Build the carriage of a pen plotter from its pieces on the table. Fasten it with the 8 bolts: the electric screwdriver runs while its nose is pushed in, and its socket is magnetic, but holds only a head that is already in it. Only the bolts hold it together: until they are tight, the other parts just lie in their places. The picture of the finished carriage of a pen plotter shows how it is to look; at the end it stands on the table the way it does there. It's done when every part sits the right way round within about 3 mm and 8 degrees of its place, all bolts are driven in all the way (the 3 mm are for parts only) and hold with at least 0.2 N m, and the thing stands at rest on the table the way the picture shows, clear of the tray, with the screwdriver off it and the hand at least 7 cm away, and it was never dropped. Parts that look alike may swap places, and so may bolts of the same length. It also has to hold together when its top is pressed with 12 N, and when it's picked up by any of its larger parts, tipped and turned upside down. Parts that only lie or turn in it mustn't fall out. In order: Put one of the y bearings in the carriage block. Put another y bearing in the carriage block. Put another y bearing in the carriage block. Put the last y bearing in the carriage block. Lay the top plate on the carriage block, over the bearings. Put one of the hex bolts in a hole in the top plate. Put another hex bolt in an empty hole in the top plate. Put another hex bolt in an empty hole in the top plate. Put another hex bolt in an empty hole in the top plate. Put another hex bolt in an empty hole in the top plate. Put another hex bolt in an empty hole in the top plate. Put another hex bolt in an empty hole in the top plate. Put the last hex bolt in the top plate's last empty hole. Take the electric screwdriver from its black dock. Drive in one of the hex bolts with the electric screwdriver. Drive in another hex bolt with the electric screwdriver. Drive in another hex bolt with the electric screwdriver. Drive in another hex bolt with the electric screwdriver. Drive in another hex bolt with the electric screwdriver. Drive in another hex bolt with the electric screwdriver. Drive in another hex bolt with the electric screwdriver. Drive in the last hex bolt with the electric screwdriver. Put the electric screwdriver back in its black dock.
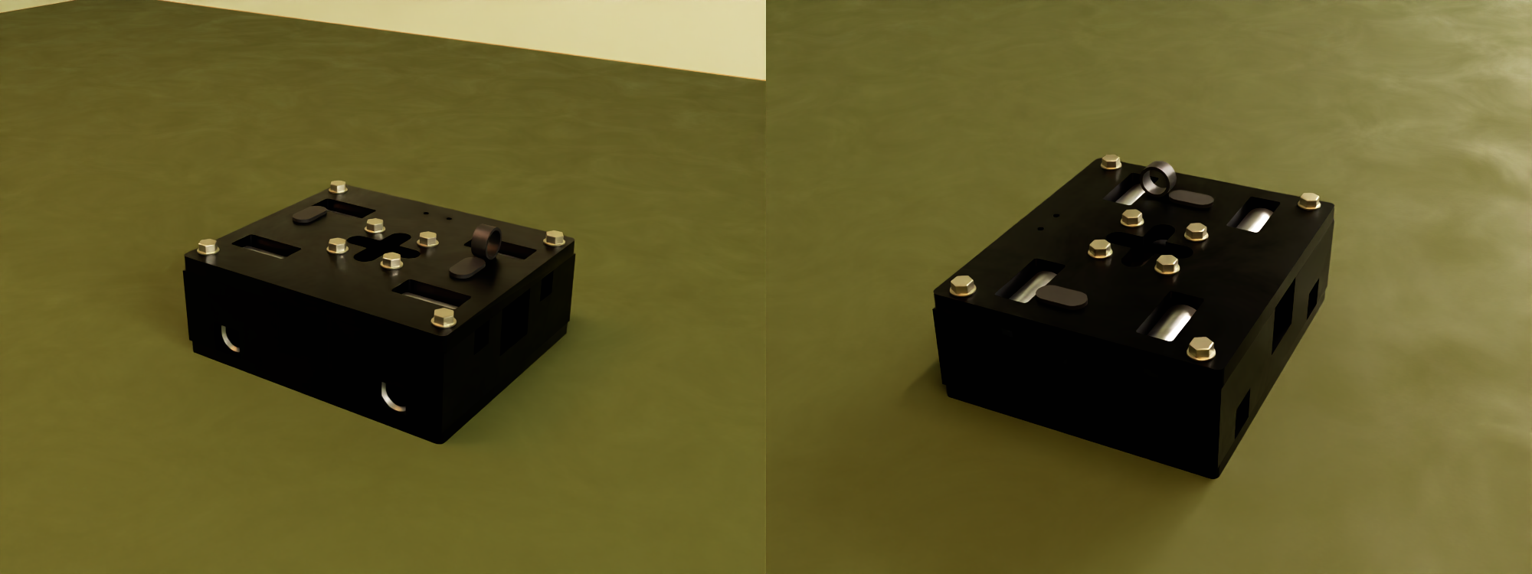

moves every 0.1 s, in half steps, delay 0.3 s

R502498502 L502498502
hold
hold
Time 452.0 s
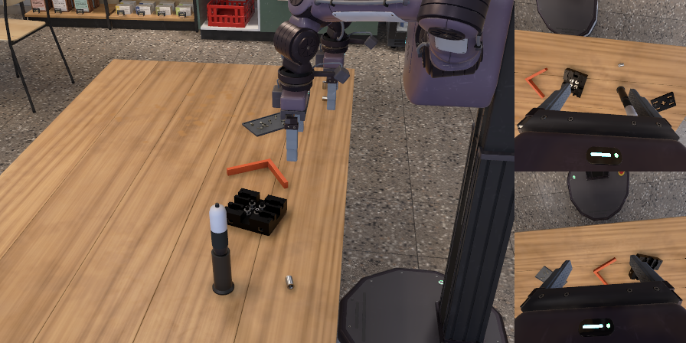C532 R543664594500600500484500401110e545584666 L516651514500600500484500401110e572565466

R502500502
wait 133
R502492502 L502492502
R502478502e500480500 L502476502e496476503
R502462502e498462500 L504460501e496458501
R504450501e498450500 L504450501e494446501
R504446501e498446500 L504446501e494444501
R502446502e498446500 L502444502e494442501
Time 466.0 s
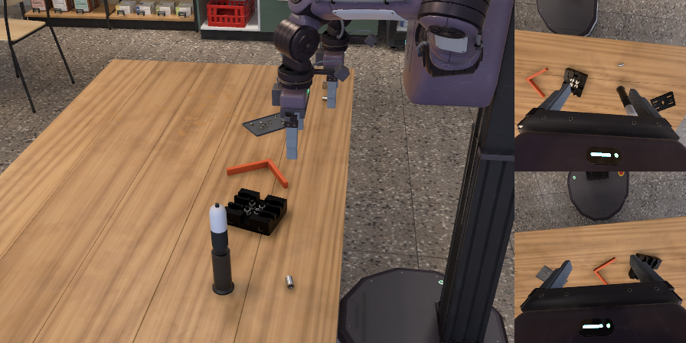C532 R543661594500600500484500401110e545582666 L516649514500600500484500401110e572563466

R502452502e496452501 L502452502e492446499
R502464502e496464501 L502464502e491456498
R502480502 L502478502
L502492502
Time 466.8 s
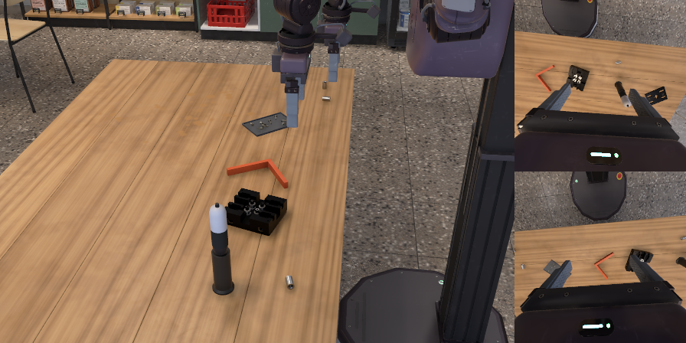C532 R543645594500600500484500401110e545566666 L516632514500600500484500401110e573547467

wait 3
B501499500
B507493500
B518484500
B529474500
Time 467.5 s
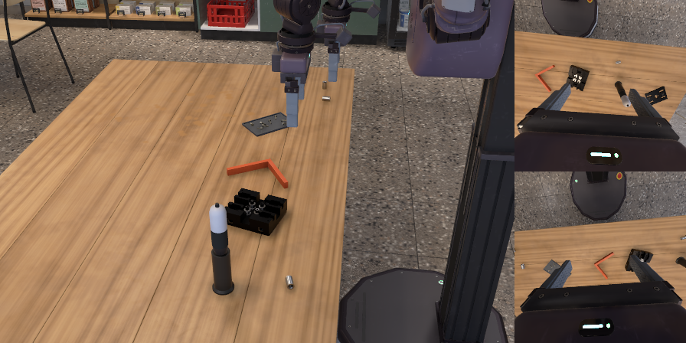C532 R543645594500600500484500401110e545566666 L516632514500600500484500401110e573547467

B536466500
B540463500
B539464500
B534468500
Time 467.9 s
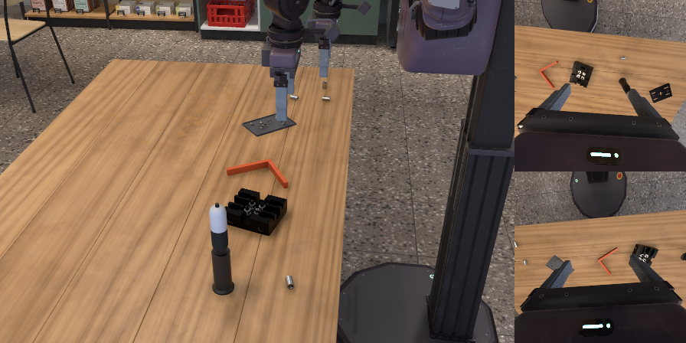C532 R536645603500600501484501401110e539566674 L509632522500600501484501401110e566546475

B526476500
B515486500
hold
hold
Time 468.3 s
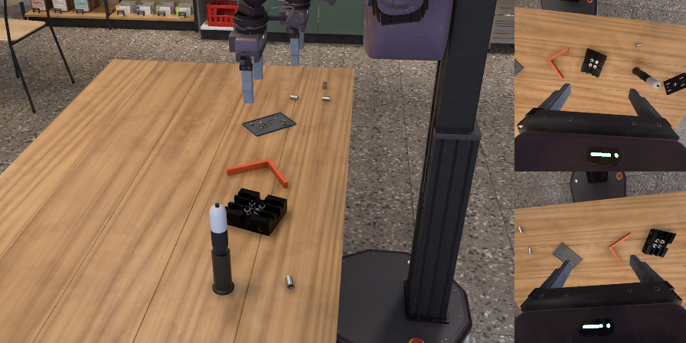C532 R521645622500600500484500401110e525566691 L494632542501600500484500401110e553547492

hold
hold
hold
hold
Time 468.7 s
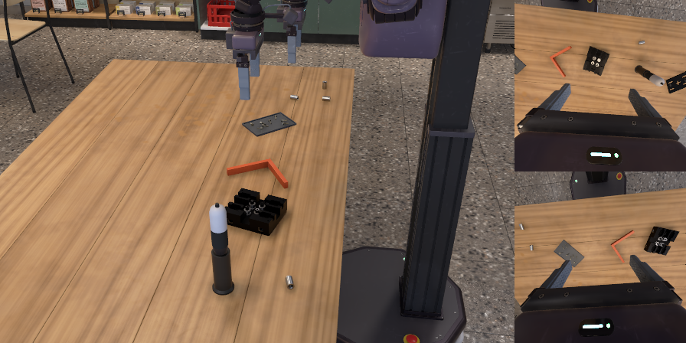C532 R520645624500600500484500401110e521565695 L493632544500600500484500401110e550547496

hold
hold
hold
hold
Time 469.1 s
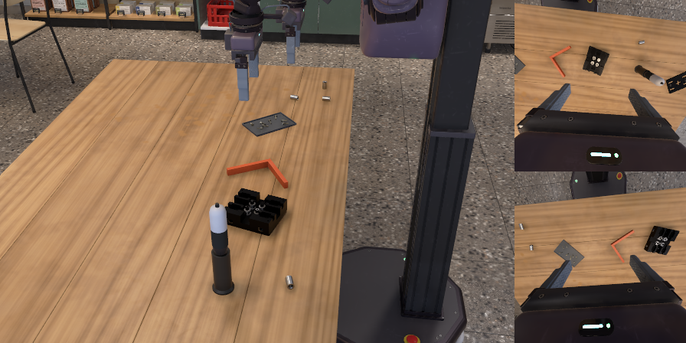C532 R520645624500600500484500401110e522566696 L492632544501600500484500401110e549546497

hold
hold
hold
hold
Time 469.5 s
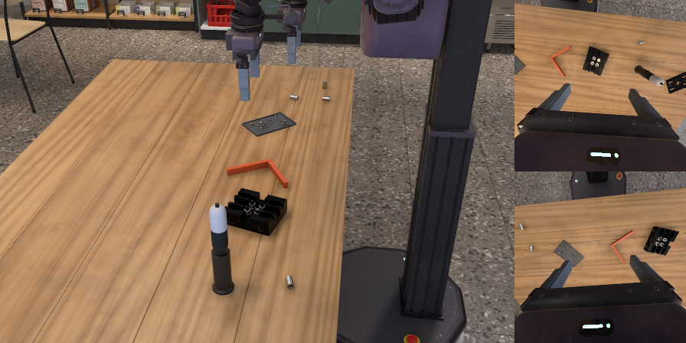C532 R520645624500600500484500401110e521565695 L493632543500600500484501401110e550547496

hold
hold
hold
hold
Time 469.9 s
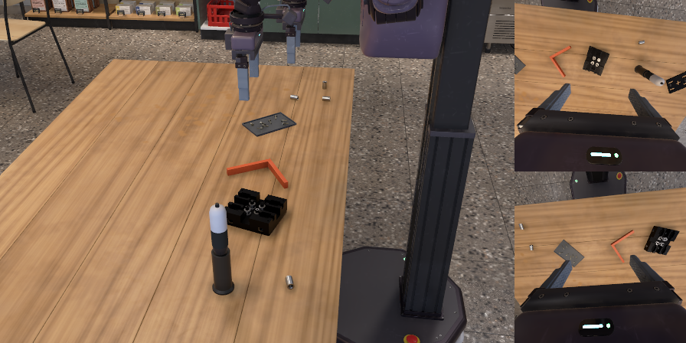C532 R520645624500600500484500401110e522566696 L493632543500600500484500401110e549547496

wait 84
R503498504500502500500 L502498500
R503496508502512500500e506484501 L500498490
R503492514504524499500e514464499 L498500476e509492504
R502488524506542501500e523448502 L491506451e520480509
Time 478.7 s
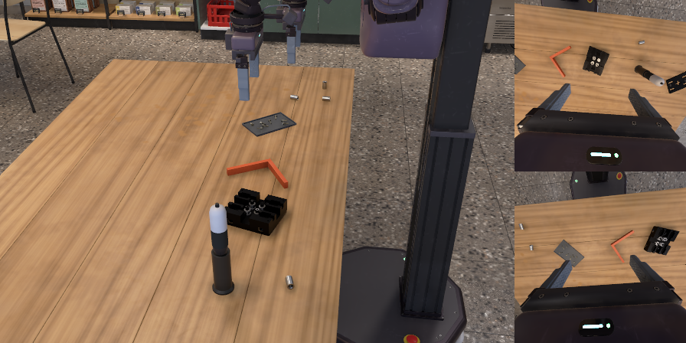C532 R520645624500600500484500401110e522566696 L493632543500600500484500401110e549547496

R503490538509558502500e531438504 L487510429e522480508
R505498552511568502500e540436509 L485518417
R505506562511570502495e545438510 L484530411
R504512568511570504500e541452511 L484540411
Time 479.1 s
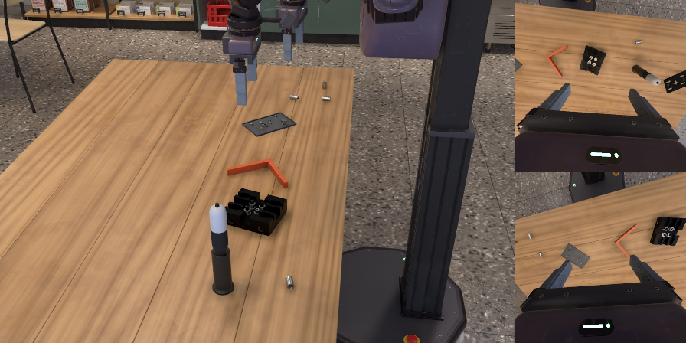C532 R520643627500600503466503406110e525558696 L491633537500600500484501401110e552545497

R505518570511568504490 L484546413
R507524572511566506500e513510528 L486552415e488520492
R507526572514564508483e513510524 L487554417
R507526572514562510500e515496516 L487554419
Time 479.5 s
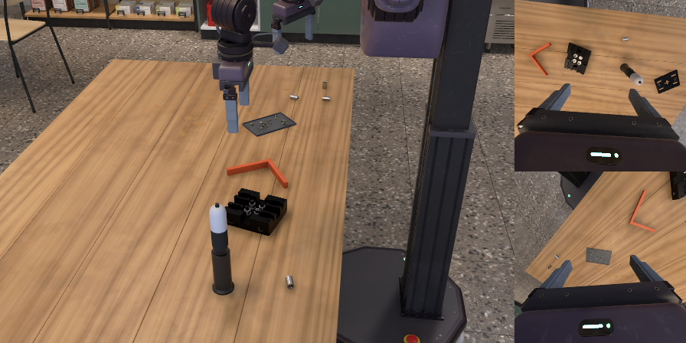C532 R521645639502599511423509437110e534545698 L487639518500600501484501401110e555547494

R511528569512562510493 L488552423
R511528569512562512500e506512523 L490546433
R511532571514562512492 L492540447
R513534571515562514500 L494526467
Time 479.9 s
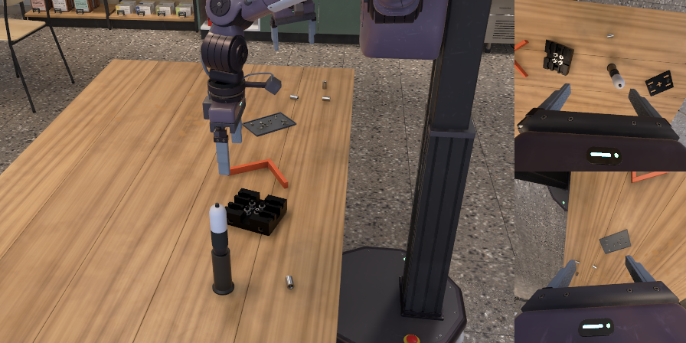C532 R522651655505598519402508483093e537546704 L483652499501600501484501401110e552552492

R517538570513560516492 L499514482
R519538568515560517500
R520536563515560517492e501522516
R517536562516560519500 L502498502
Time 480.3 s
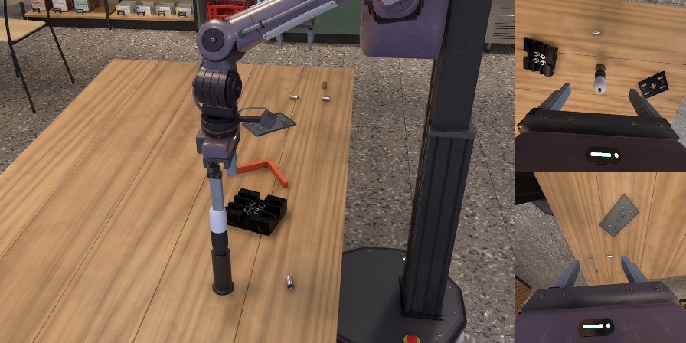C532 R524658670507596526405498531078e539550710 L481661486501600501484501401110e548556491

R517536560516560521492
R519538560516560521500
R519540560515560524493
R523542559517558525500
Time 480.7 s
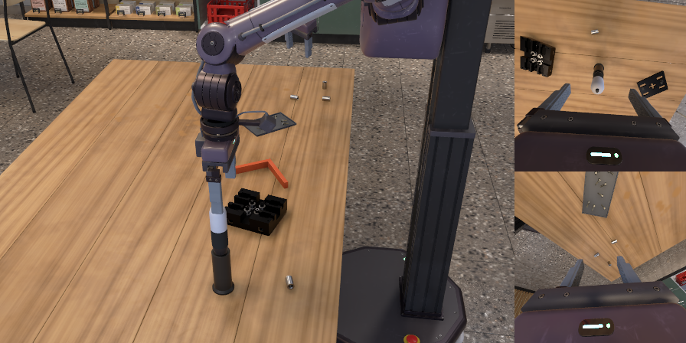C532 R528666684508594534430481569062e540556716 L481661485500600500484500401110e548557491

R527544556517558527495e493530507
R526544552518558529500
R526544550518558529495e499548516
R525544548518558531500e504558522
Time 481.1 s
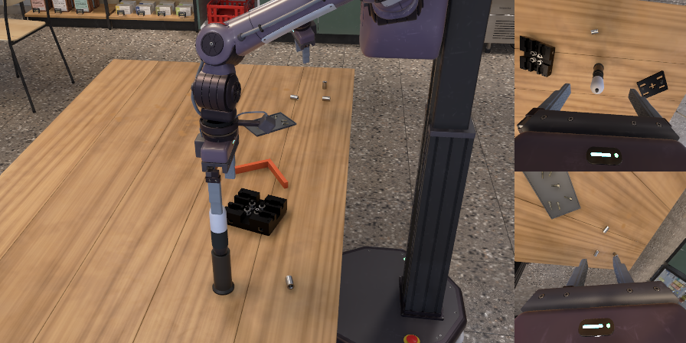C532 R531676697509591541472462589047e541564720 L480662485500600500484500401110e548557491

R527546546518558533500e506558519
R529546546519556535500 Le494496503
R529544548519556535497e509552515
R531544545517556538500
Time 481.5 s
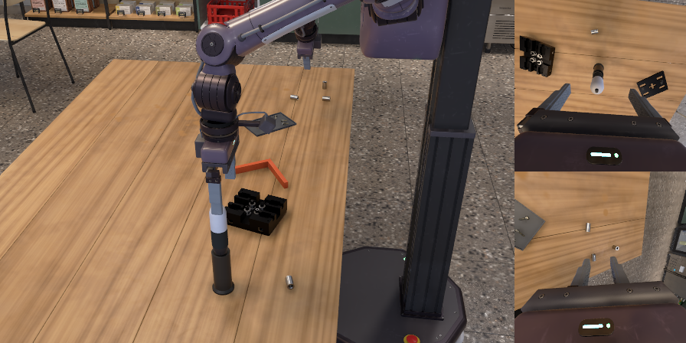C532 R536686708510586549522450584037e541574724 L480662485500600500484500401110e548557491

R532546543517556539500
R530544541519554539500
R530544539520552541500
R525544538518552541500
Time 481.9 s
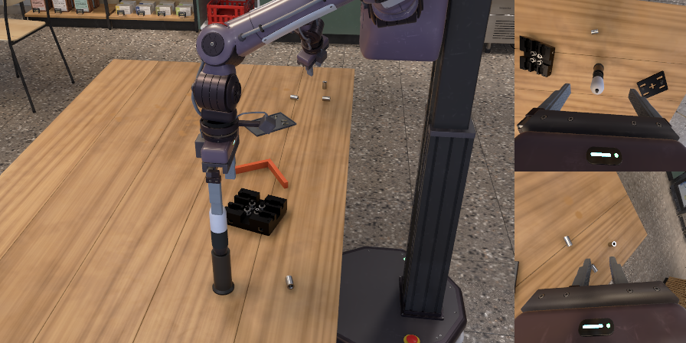C532 R542696718510582557568453556034e543586727 L481662485500600500484500401110e548558491

R523542538518550541500
R521538535517544539500
R517530527514536534500
R511520518509526525500
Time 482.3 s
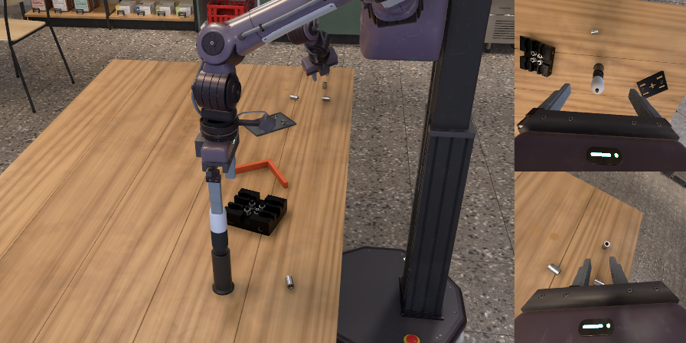C532 R547705726510577564593470522034e544596728 L480662485500600500484500401110e548558491

R506512511505514515500e513514504
R503506506503506506500
hold
hold
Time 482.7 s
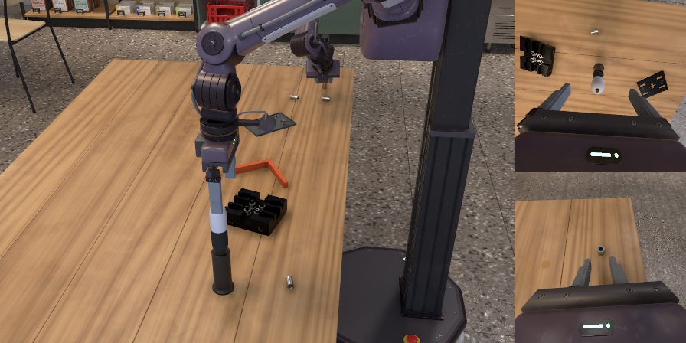C532 R551713733511571569599497487034e544603727 L481661485500600500484500401110e548558491

R502498502498500500500
hold
hold
hold
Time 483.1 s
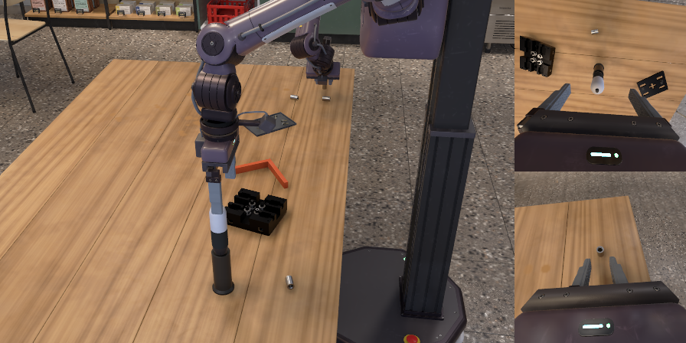C532 R551714734511571570599500485034e545604727 L481662485500600500484500401110e548557491

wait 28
R502500502500500500503
R503504506
R504510511500500500497e513508506
R506518519e527512513
R507522525e533514514
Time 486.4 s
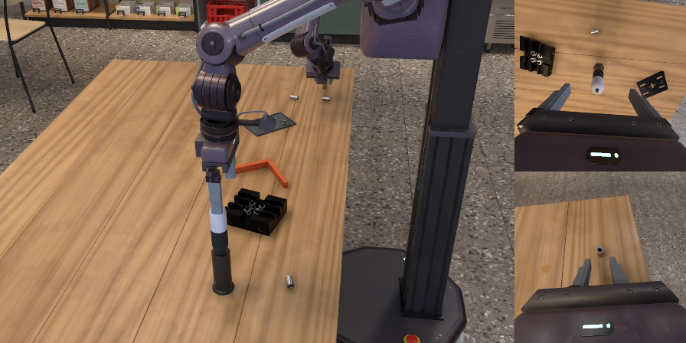C532 R552714734511571569599500485034e546604728 L481662485500600500484500401110e548557491

R507522527e531512515
R507520525e531512513
R503514518
R502508510e515506505
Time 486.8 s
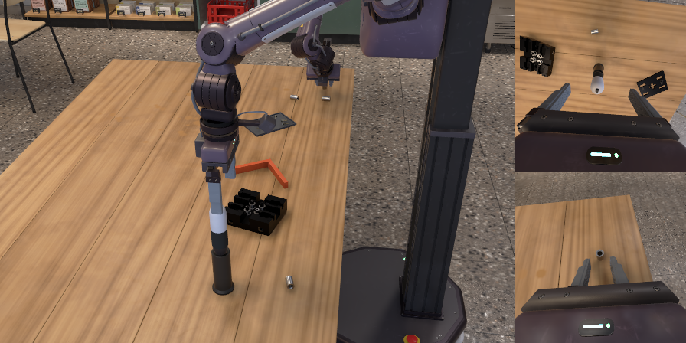C532 R552717738511571570599500484031e551606730 L481661485500600500484500401110e548557491

R503504504
hold
hold
R502500502500500500469
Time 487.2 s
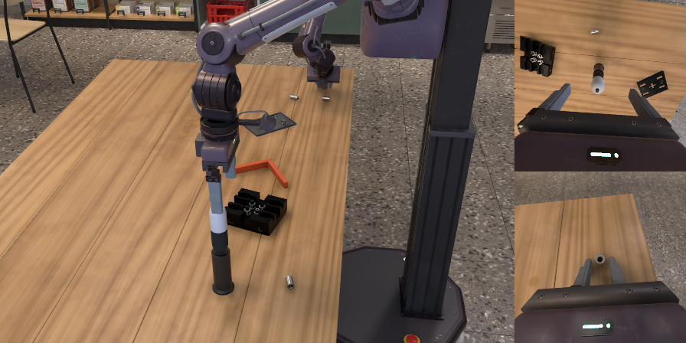C532 R553721742511571570599500484031e556608732 L481662485500600500484500401110e548557491

hold
hold
hold
hold
hold
